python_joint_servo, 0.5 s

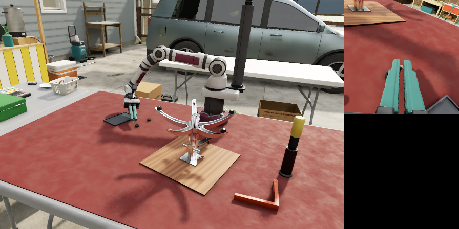R joints 84 75 71 23 108 -12, 245 -346 43, 79 53 -31, 58 -80 11, 6. Camera 1217 218 557, -86 -32 -40, -36 93 3
arm.servo_j([1.460, 1.317, 1.241, 0.402, 1.880, -0.212])
arm.gripper.move(0.006)

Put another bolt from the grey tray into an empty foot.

arm.servo_j([1.478, 1.327, 1.279, 0.390, 1.860, -0.248])
arm.gripper.move(0.000)
